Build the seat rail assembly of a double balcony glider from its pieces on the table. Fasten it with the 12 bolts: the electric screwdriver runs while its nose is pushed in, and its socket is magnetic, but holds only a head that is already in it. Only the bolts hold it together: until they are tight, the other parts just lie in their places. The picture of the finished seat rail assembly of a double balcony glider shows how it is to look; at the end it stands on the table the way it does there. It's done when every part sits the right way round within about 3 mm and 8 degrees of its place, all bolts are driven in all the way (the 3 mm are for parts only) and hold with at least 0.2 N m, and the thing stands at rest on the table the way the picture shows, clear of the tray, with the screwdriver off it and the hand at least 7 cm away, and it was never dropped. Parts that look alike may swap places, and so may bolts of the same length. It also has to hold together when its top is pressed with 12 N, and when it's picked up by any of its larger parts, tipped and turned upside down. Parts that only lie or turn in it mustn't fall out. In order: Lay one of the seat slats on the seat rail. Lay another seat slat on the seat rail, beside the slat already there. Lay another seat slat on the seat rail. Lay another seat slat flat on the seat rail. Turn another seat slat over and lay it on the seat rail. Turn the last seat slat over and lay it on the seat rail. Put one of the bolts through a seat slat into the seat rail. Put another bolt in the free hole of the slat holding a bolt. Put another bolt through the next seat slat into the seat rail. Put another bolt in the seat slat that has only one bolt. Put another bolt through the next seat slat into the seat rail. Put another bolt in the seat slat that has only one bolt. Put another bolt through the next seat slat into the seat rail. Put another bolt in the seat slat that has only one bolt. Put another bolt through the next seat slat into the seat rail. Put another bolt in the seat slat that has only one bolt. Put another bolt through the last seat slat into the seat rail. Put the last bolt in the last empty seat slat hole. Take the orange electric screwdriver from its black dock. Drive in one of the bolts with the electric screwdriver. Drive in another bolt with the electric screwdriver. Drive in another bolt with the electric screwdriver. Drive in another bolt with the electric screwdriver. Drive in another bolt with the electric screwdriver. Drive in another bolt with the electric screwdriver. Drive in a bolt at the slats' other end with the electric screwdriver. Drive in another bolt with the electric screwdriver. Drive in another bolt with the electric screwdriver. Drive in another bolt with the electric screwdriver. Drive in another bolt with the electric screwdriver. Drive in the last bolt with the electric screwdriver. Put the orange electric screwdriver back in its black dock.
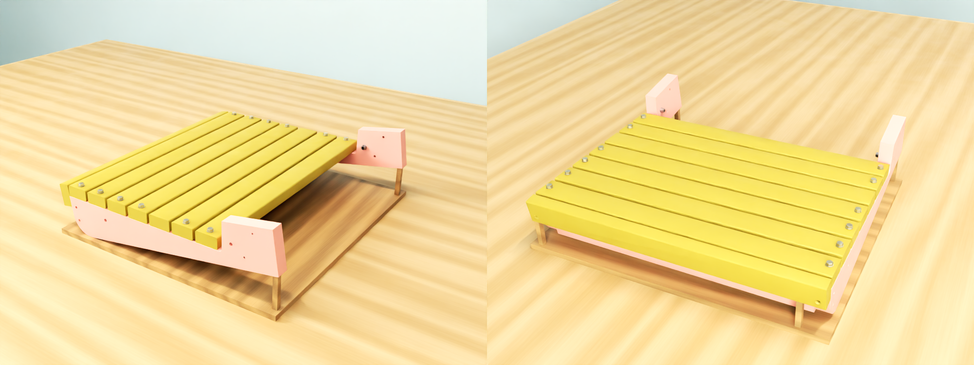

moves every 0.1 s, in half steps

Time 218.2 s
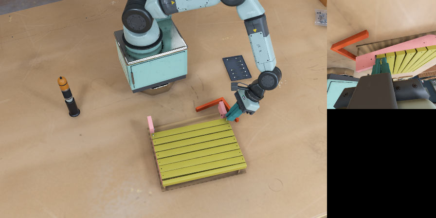C551 R550782466445583488522501402006e550673517

R500506500
R500508500
R500512500
R500512500
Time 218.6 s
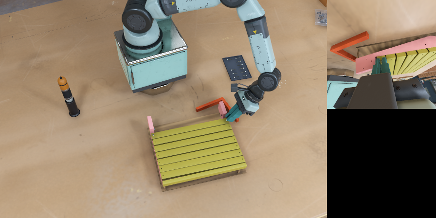C551 R550784466445583488522501402006e551674517

R500508500
hold
hold
hold
Re480480457
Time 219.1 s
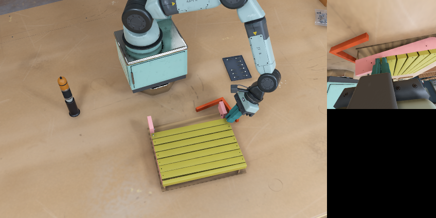C551 R550785466445583488522501402006e551675517

R500500500500500500505
hold
hold
hold
